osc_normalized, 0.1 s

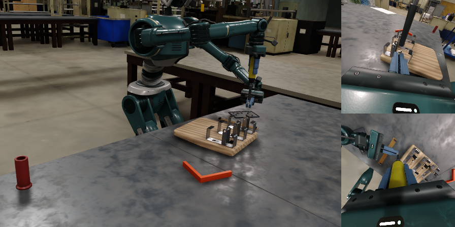R 517 -2 1061, 1 0 -100, 71 -70 1, 33. L 516 12 889, 18 -96 -23, -98 -18 0, 3. Base. Camera 979 -1503 1353, -48 81 -33, 85 53 5

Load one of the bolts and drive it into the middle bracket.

[0.000, 0.000, 0.000, 0.000, 0.000, 0.000, 1.00, 0.000, 0.000, 0.000, 0.000, 0.000, 0.000, 1.00, 0.000, 0.000, 0.000]
